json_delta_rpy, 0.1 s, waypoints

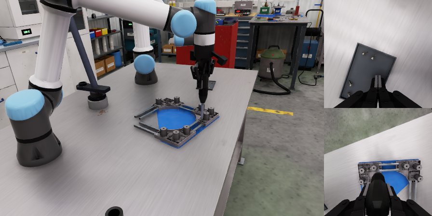R 550 2 953, 0 1 -100, -34 -94 -1, 34. L 423 448 799, 4 -5 -100, -90 -44 -1, 0. Camera 791 -895 1283, -39 81 -43, 91 41 -4

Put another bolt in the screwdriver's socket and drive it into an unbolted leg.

{"right": {"position": {"x": 0.0, "y": 0.0, "z": -4.0}, "rotation": {"roll": 0.0, "pitch": 0.0, "yaw": 25.3}, "grip": 0.29}, "left": {"position": {"x": 0.5, "y": 0.9, "z": 0.9}, "rotation": {"roll": -0.1, "pitch": 0.3, "yaw": -0.1}}}
